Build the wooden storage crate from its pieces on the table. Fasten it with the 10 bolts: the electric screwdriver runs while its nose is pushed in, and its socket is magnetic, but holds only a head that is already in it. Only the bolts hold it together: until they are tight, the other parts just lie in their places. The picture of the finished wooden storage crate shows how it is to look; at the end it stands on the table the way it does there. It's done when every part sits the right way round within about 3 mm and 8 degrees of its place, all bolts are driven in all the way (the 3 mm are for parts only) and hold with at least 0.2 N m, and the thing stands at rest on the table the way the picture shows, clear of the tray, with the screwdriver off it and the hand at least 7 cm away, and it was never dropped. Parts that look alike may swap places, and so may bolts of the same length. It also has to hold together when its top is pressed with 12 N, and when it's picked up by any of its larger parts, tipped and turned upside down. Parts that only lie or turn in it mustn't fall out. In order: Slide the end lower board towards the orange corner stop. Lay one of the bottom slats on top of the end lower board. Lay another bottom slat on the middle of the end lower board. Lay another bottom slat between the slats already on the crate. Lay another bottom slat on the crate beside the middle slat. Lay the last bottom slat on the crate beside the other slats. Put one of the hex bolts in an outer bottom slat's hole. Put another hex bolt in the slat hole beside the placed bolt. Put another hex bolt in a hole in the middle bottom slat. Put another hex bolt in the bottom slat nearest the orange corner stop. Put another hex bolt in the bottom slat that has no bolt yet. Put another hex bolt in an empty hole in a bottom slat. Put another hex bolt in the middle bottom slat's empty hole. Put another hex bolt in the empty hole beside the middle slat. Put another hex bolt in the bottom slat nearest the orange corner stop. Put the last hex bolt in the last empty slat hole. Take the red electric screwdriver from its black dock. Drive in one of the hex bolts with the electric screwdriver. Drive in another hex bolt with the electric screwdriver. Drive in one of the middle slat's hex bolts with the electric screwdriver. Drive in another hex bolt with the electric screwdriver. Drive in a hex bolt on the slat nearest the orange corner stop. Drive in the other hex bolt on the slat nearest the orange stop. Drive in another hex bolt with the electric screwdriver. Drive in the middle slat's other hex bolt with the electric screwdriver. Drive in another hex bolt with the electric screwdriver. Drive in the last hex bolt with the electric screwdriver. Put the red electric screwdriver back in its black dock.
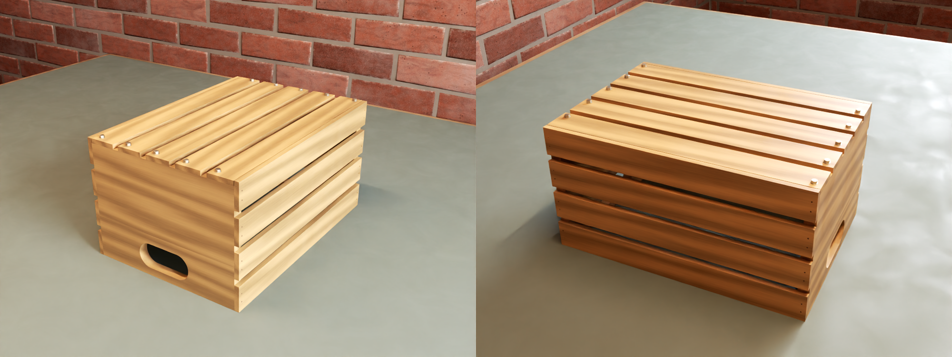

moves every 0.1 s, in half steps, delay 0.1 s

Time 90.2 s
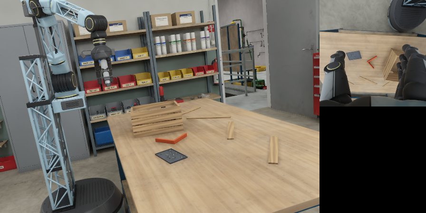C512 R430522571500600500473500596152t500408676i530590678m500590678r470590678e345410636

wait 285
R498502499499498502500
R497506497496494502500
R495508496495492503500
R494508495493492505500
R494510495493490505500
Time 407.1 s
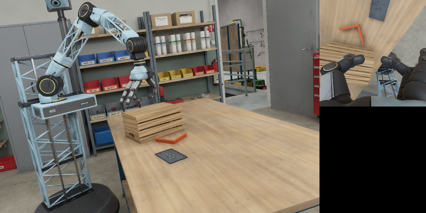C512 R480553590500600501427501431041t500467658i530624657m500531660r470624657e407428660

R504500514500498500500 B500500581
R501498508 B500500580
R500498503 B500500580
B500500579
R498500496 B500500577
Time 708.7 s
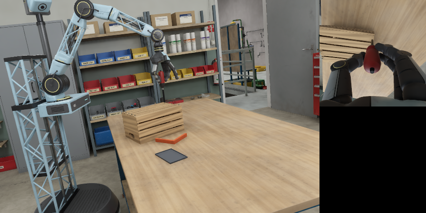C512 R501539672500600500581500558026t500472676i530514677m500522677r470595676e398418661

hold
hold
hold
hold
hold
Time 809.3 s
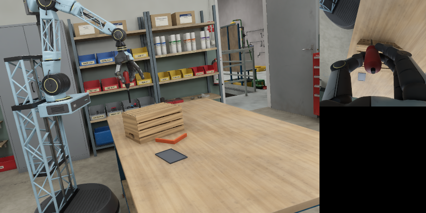C512 R447531666502600502581497558026t500472675i530514677m500522678r470595676e348399660

R537504599
R537504599
R537504596
R537504596
R540504596
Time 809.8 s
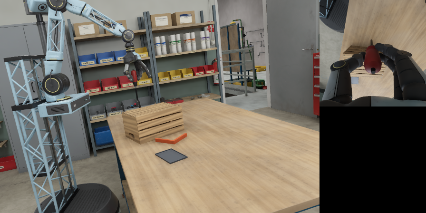C512 R456533692502600502581497558026t500472675i530514677m500522678r470595676e361402664

R540506596e554516529
R540508596
R537508599
R538508597
R540510599
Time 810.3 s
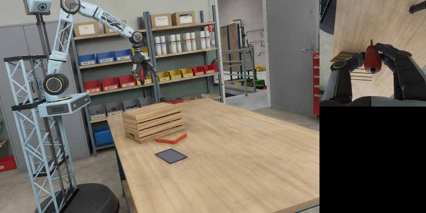C512 R467535718502600502581497558026t500472675i530514677m500522678r470595676e376407673

R540510599
R538510597
R537510596
R537510596
R537512596
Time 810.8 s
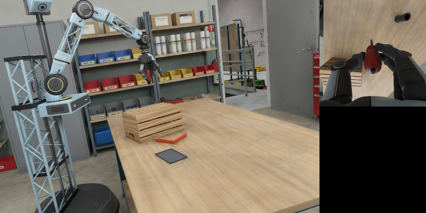C512 R477539744502600502581497558026t500472675i530514677m500522678r470595676e391416685

R537512596
R537512596
R538514595
R538516595
R538518595
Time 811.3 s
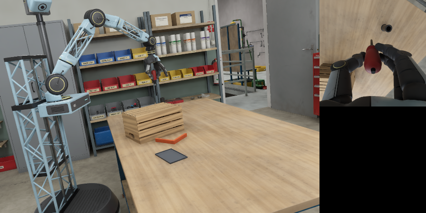C512 R487543770502600502581497558026t500472675i530514677m500522678r470595676e404430700

R535518589
R531518578
R525518560
R516518540
R510514522
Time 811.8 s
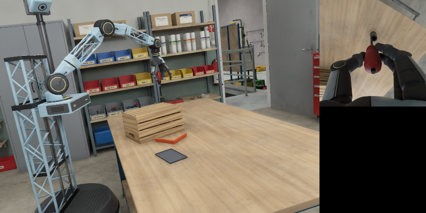C512 R495549789502600502581497558026t500472675i530514677m500522678r470595676e412444713

R504504508
hold
R498496499501500498500
hold
hold
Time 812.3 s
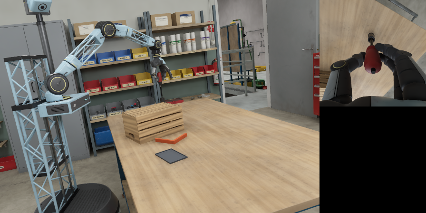C512 R495550790503600502581496558026t500472675i530514677m500522678r470595676e412445713

R500496497
hold
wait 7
R500500500
R499512502
R497528500
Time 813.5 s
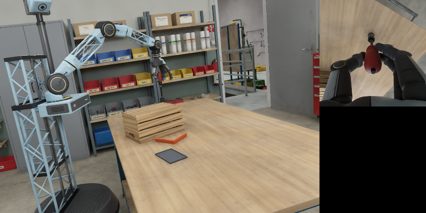C512 R495551790503600503581496558026t500472675i530514677m500522678r470595676e413445714

R497544500
R500554500
R498562499
R498564499500500500500
R498558499
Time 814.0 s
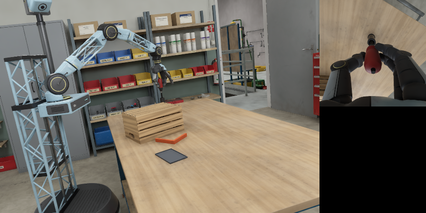C512 R495566790503600502581497558026t500472675i530514677m500522678r470595676e416451716

R498552499
R500540500
R498528499
R498512499
hold
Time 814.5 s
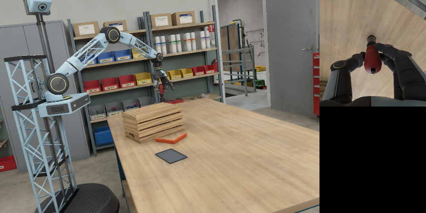C512 R495576790503600502581497558026t500472675i530514677m500522678r470595676e418455718

R500496500
hold
hold
hold
R498502499
R500506500
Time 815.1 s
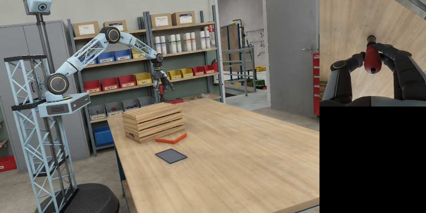C512 R495576790503600502581496558026t500472675i530514677m500522678r470595676e418455718

R500508500
R500506500
R498506499
R498508499
R500508500
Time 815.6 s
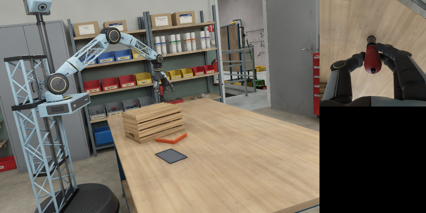C512 R495579791503600502581496558026t500472675i530514677m500522678r470595676e419456718

R500506500
R498498499
hold
hold
hold
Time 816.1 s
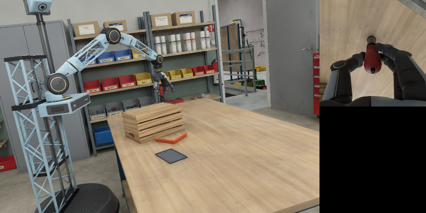C512 R495579790503600502581496558026t500472675i530514677m500522678r470595676e419456718

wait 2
R500500500t500519493i500485493m500485495
Rt500508497i500493497m500494498
Rt500499500i500500501m500501500
Ri500501500
Rm500501500
Rt500499500i500501499
